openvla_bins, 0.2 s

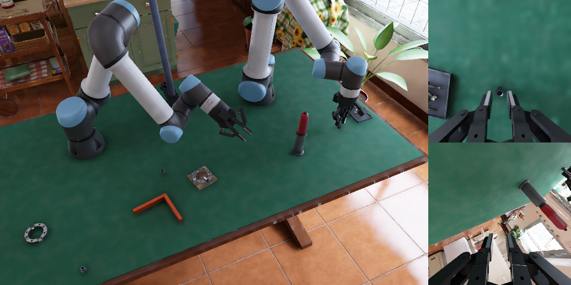R 112 -36 1326, 75 66 5, 66 -75 0, 22. L 551 -97 1512, 4 70 71, -79 46 -41, 26. Camera 1825, -4 -71 -71

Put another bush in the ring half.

128 128 128 128 128 128 66 128 132 132 128 128 128 78
